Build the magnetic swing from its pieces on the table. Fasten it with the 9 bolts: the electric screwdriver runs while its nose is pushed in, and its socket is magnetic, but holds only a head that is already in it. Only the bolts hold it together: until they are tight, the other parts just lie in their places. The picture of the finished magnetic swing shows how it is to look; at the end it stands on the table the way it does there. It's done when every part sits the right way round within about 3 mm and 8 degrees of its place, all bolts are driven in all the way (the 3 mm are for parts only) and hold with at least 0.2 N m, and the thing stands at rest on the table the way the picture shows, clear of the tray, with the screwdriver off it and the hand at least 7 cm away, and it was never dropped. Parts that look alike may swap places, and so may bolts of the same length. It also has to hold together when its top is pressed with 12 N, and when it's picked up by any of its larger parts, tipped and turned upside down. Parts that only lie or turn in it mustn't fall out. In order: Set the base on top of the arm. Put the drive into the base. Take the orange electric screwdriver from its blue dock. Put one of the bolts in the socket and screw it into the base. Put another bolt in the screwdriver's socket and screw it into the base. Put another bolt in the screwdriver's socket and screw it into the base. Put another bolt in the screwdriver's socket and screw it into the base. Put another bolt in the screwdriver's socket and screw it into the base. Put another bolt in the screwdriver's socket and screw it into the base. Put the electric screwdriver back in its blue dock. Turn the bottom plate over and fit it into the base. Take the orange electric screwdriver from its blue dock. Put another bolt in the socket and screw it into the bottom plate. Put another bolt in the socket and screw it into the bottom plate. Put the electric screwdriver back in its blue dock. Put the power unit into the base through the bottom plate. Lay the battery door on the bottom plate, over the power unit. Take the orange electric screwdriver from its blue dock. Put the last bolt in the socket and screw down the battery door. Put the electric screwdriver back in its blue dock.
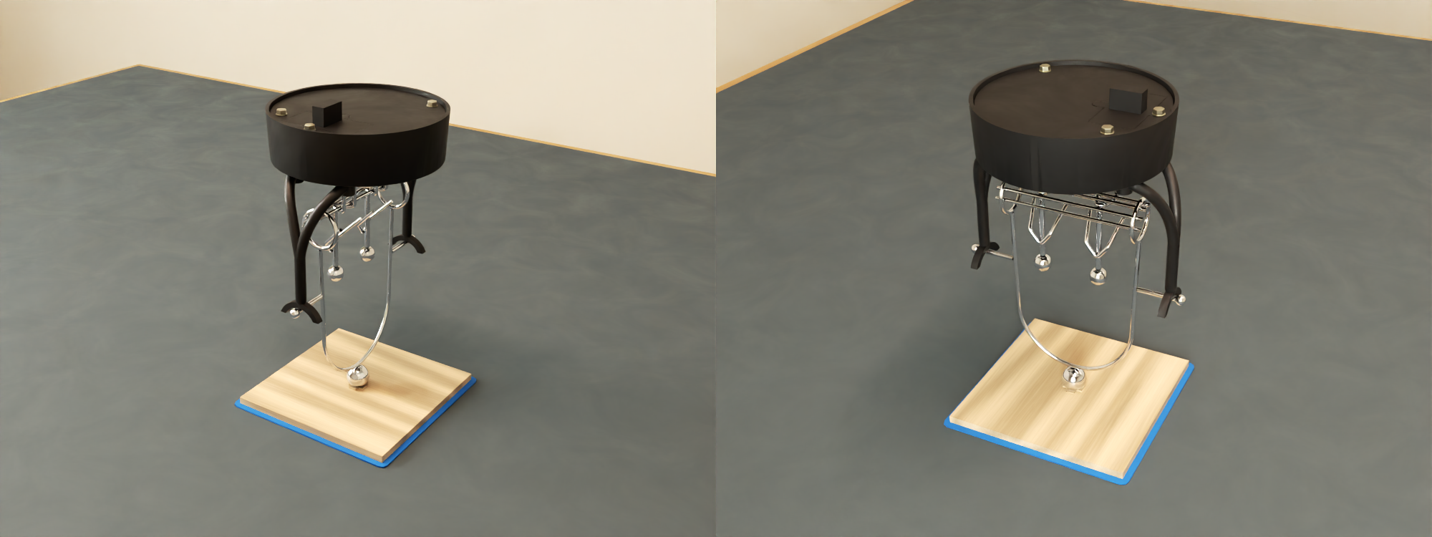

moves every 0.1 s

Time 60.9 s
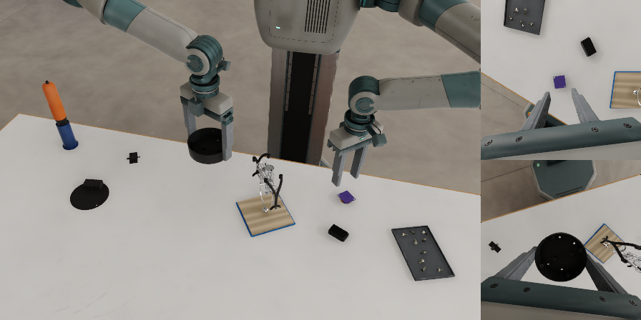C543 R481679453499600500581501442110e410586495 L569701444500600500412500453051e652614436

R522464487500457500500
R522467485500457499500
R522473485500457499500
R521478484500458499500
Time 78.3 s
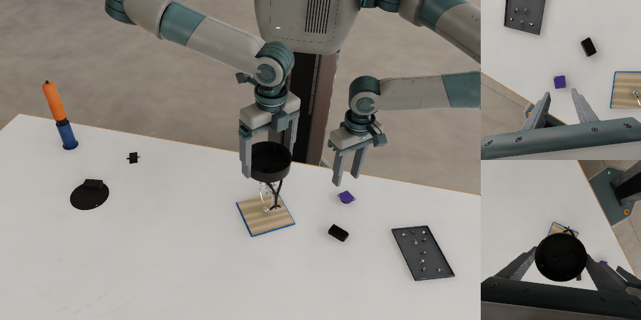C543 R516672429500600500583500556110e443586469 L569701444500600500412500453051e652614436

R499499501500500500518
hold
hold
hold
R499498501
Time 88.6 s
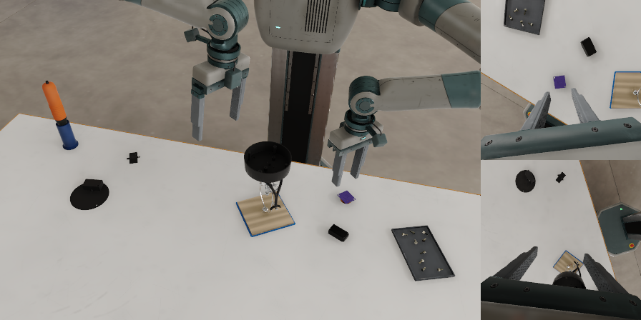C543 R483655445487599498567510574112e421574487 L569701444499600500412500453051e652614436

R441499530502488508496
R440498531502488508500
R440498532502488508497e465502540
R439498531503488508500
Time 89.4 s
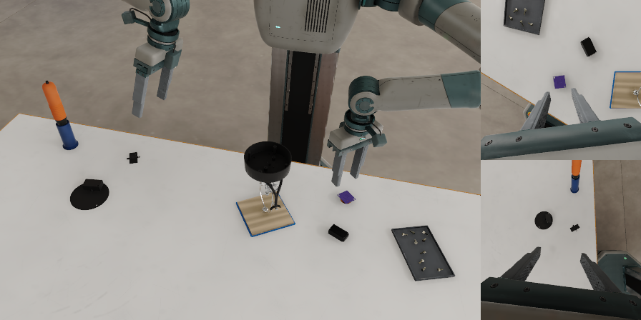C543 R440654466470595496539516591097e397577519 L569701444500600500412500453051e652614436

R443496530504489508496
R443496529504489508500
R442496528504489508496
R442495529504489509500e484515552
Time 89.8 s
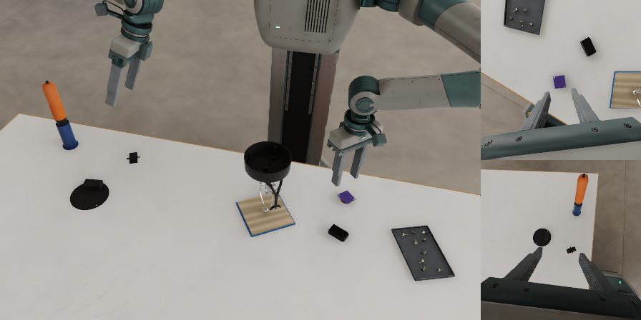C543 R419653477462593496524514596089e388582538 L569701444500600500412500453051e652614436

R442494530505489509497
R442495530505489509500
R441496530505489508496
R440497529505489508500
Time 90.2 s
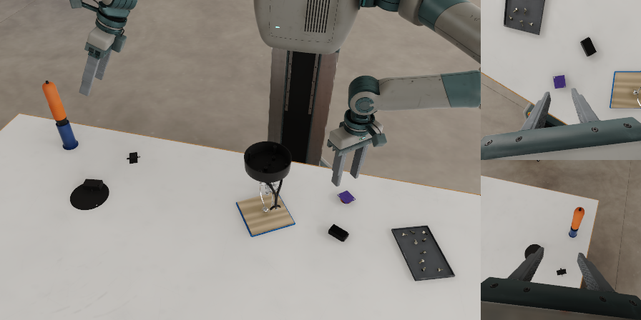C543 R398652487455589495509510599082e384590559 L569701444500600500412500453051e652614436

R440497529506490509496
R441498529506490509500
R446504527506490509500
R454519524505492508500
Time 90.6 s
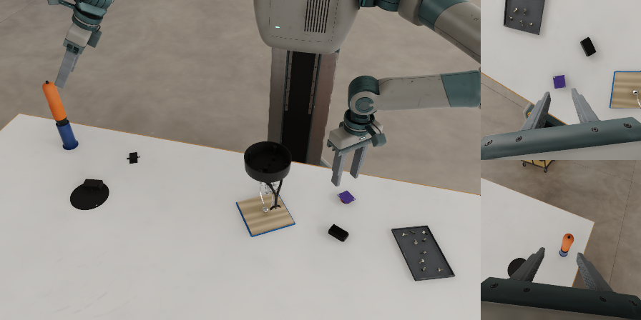C543 R377653497447585495496503600078e384601577 L569701444500600500412500453051e652614436

R465532519503494506500
R479538511502497504500
R491534505501498502503
R499526501
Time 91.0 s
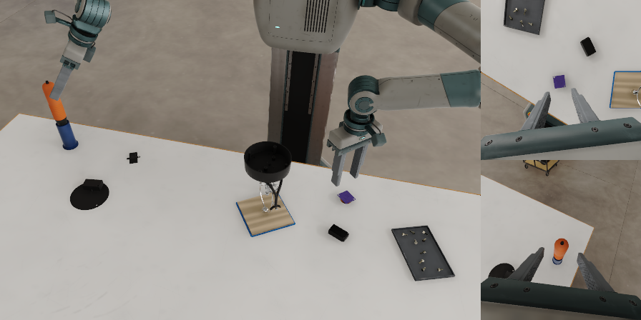C543 R370666501444583495491500600081e385607585 L569701444500600500412500453051e652614436

R501517500500500500495
R501510501499500500500
R501506501
hold
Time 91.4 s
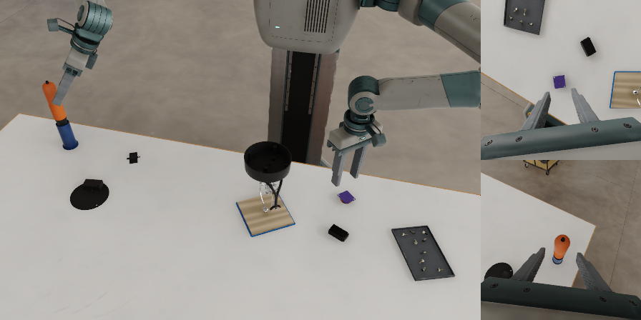C543 R370670501444583495491500600076e385607585 L569701444500600500412500453051e652614436

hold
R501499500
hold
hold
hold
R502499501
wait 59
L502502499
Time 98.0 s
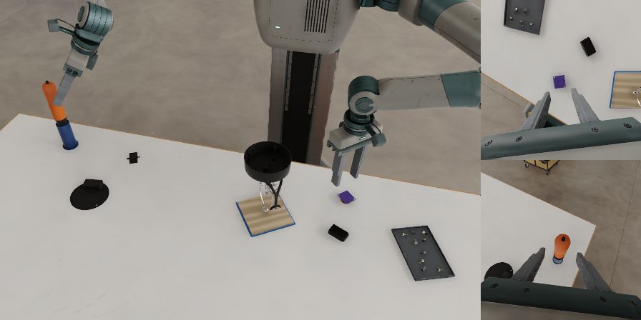C543 R370670501444583495491501600076e385607585 L569701444500600500412500453051e652614436

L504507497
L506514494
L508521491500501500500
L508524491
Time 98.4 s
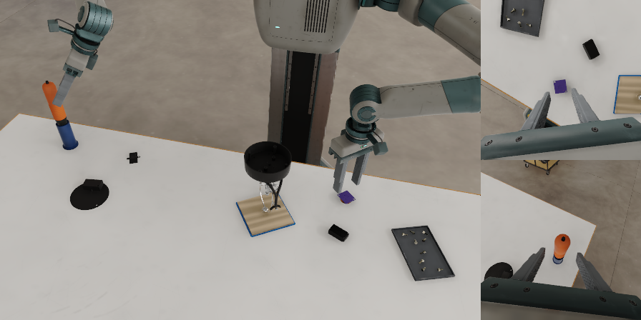C543 R370670501444583494491501600076e385607585 L570706441500600500411500454051e653616436

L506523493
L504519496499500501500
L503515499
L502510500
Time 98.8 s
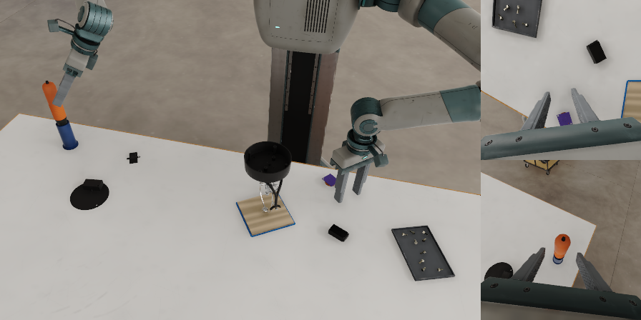C543 R370670501444583494491501600076e385607585 L572713440499600500411499454051e654621438

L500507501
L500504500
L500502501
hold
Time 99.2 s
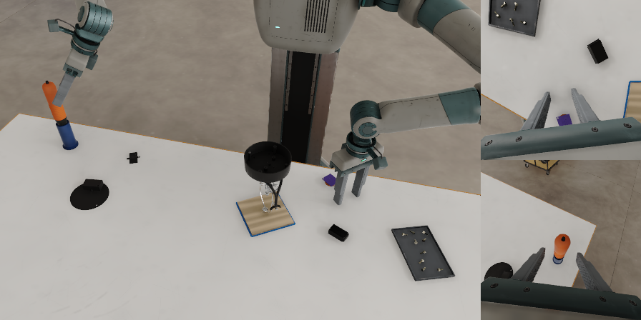C543 R370670501444583495491501600076e385607585 L571715440499600500411499454051e654622438

hold
hold
hold
hold
hold
hold
hold
L501500500
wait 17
L501499501
L501495501
L501489501e499491498
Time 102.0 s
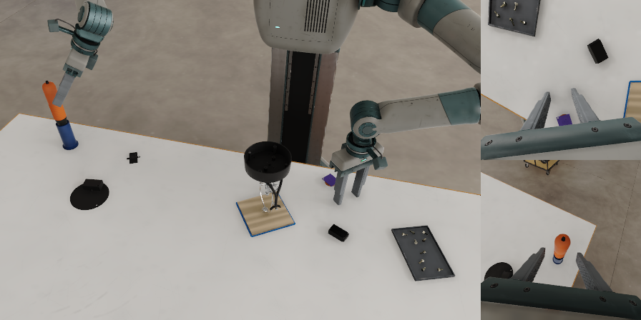C543 R370670501444583495491501600076e385607585 L571715440499600500411499454051e654622438

L501477502
L500466503
L499458506
L498455508
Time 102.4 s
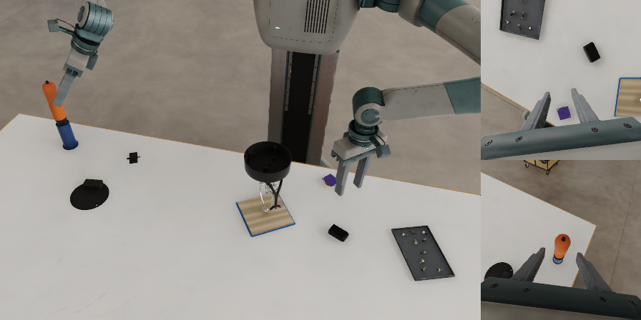C543 R370670501444583495491501600076e385608585 L571704441499600499411499454051e655616437

L497459508e497476497
Re499497497 L497467507
L497476506
L498483504
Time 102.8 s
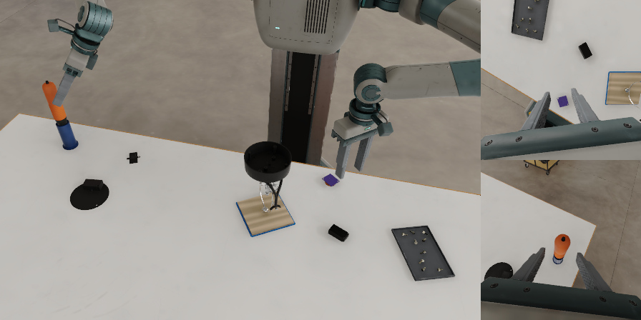C543 R370670501444583494491501600076e385607585 L570692443499600499411499454051e654608436

L500490503
L500493502
L501495502
hold
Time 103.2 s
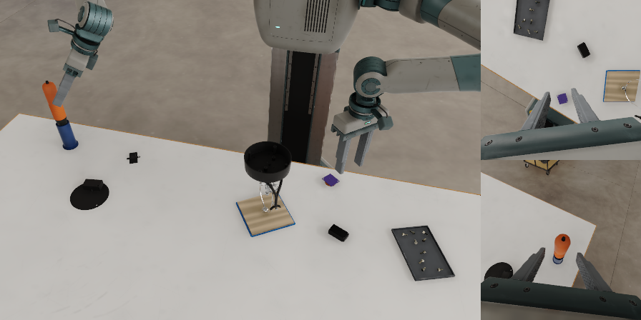C543 R370670501444583495491501600076e385607585 L569689444499600500411499454051e654606436

L501498501
hold
hold
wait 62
L498502505500499500500
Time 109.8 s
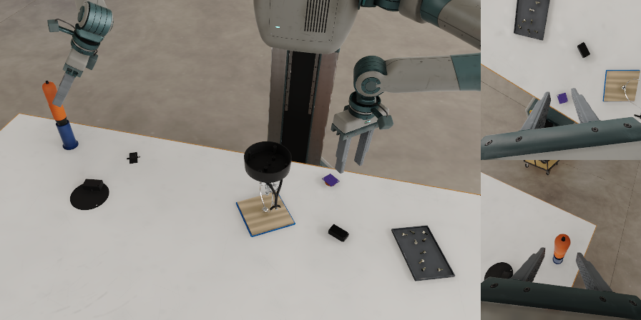C543 R370670501444583495491501600076e385607585 L569688444499600500411499454051e654606436

L494507510500497500500
L487514518500495500500
L482520525500493500500
L480523527500493500500
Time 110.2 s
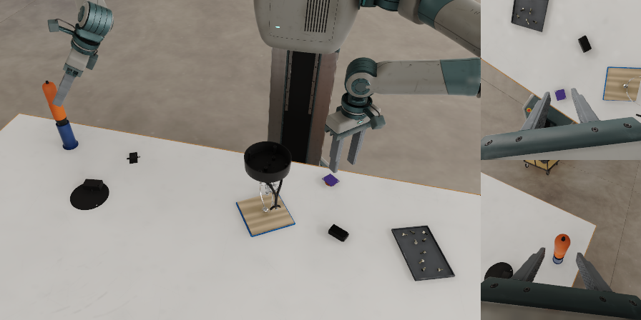C543 R370670501444583495491501600076e385607585 L565693449499600500414499449051e648610434

L482521525501493500500
L486516519501495500500
L490511513500496500500
L494507509
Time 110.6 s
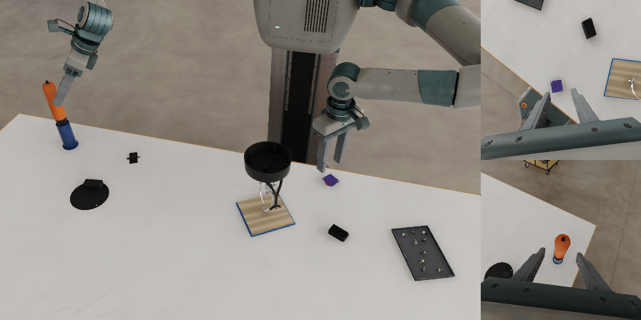C543 R370670501444583495491501600076e385607585 L560699456500600500418500443051e640616431

L497504506
L500502504
L501501502
hold
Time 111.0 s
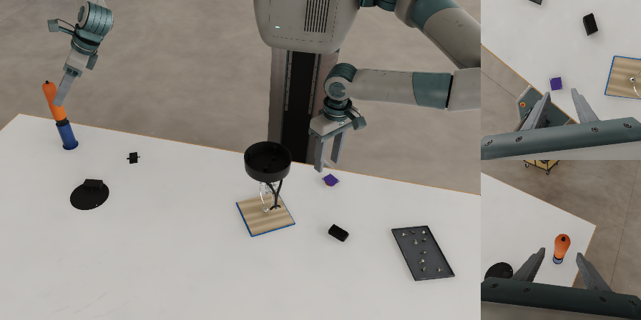C543 R370670501444583494491501600076e385607585 L559701458500600500418500443051e638618431

L500500501
L500500501500499500500
hold
hold
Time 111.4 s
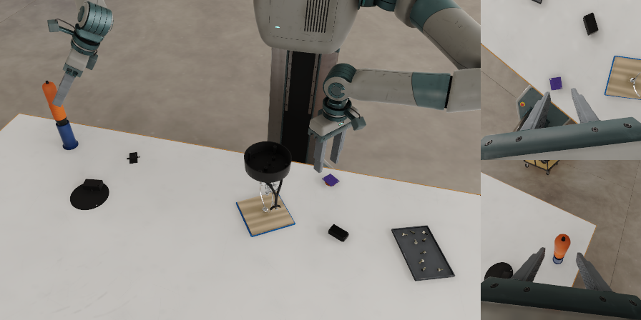C543 R370670501444583495491501600076e385607585 L558701458500600500419500442051e638618431

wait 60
L503502500
L506506499
L510513498
L513521497e514510506
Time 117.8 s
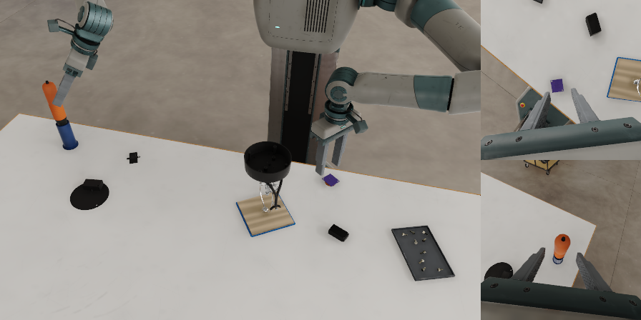C543 R370670501444583494491501600076e385607585 L560704457500600500419500442051e639619431

L513524497
L509524498500501501500
L506520500
L504515501
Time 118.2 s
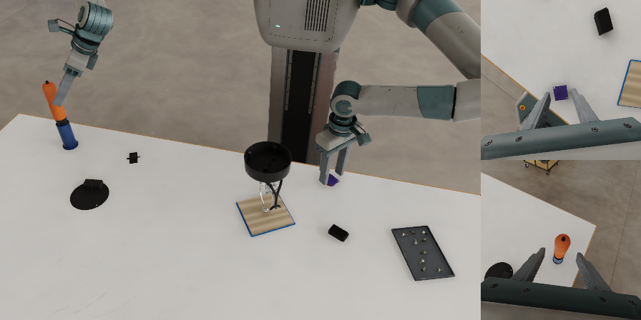C543 R370670501444583494491501600076e385606585 L563712456500600500418500443051e643624434

L502509501
L501506501
L500504500
hold
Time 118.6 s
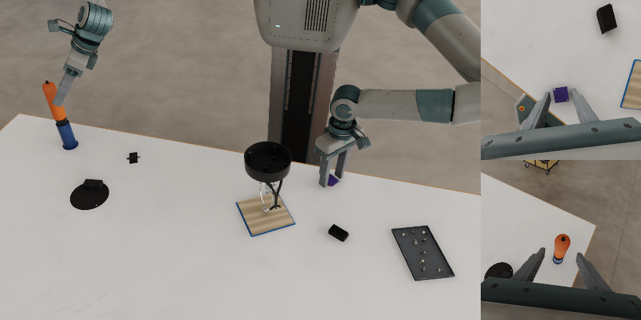C543 R370670501444583494491501600076e385606585 L563715456499600500418500443051e643626434

L501501500
hold
L501500501
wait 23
L501500500500500500460
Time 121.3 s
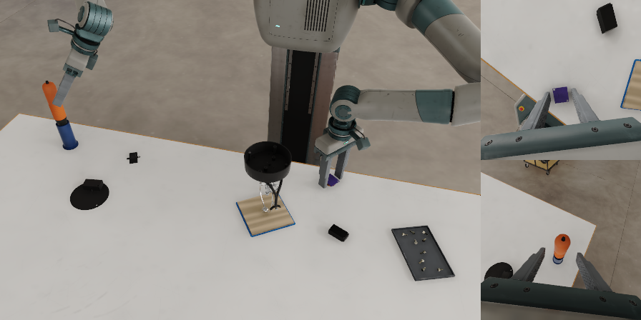C543 R370670501444583495491501600076e385606585 L563715456499600500418500443051e643626434

L501500500500500500460
L501499501500500500460
L501499501500500500490
L501499501500500500490
L501499500500500500490
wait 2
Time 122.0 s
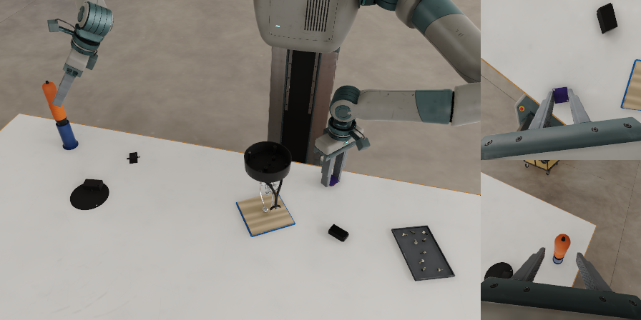C543 R370670501444583494491501600076e385606585 L563715456500600500418500443033e643626434

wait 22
L501498501
L500493501
L500484501e498488496
L498471499499503500500
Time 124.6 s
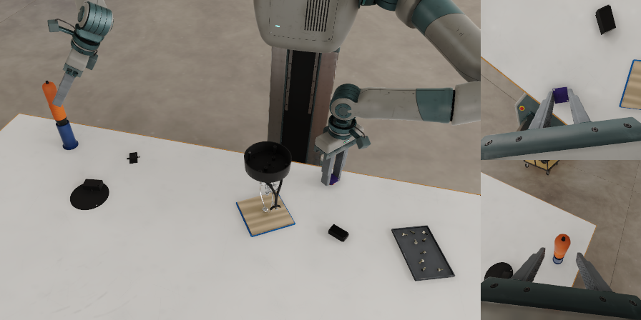C543 R370670501444583495491501600076e385607585 L563713456500600500418500443033e643625434

L494459497500508500500
L488450493500514499500
L482446490500520499500e480458490
L478445487500525499500
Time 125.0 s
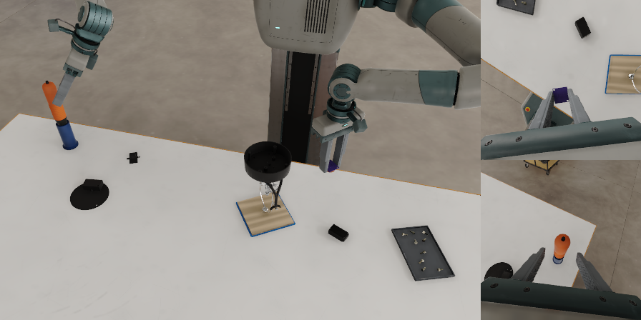C543 R370670501444583495491501600076e385608585 L559697454500600500411500455033e639613431

L475444485500528498500
L475445484500529498500
L475445484499529498500
L475445485499530499500e475462497
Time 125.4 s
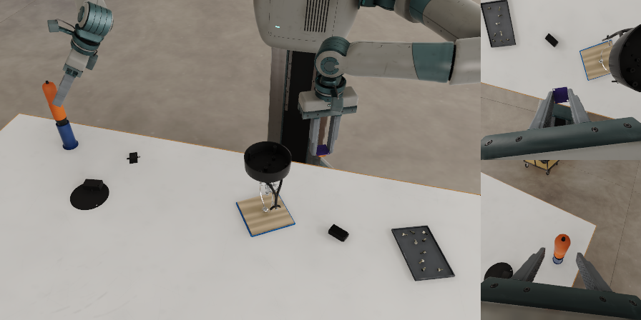C543 R370670501444583495491501600076e385607585 L550677448503600499401502489033e630599428

Re499500497 L474446486500531499500
L471451485500534498500
L467459483501537497500
L464470480501540497500
